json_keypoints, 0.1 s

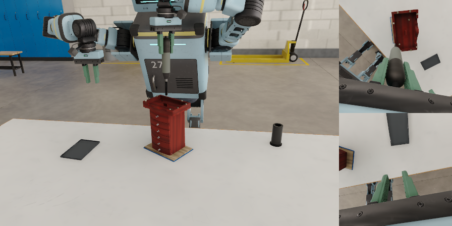R 420 -271 271, 0 1 -100, 1 -100 -1, 29. L 408 44 390, 3 -3 -100, 64 -76 5, 32. Base. Camera 1450 275 575, -90 -20 -38, -20 98 -4
{"right": {"points": [420.6, -272.3, 390.7, 420.2, -246.7, 270.8, 420.5, -296.1, 270.5]}, "left": {"points": [403.8, 48.4, 510.0, 424.4, 24.8, 391.3, 391.2, 64.2, 388.9]}, "base": [0.0, 0.0, 0.000]}

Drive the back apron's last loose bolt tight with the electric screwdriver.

{"right": {"points": [420.8, -272.3, 390.7, 420.5, -246.7, 270.9, 420.7, -296.1, 270.5]}, "left": {"points": [405.0, 47.3, 505.1, 421.9, 28.0, 386.1, 395.0, 60.0, 384.4]}, "base": [-0.1, 0.0, 0.000]}
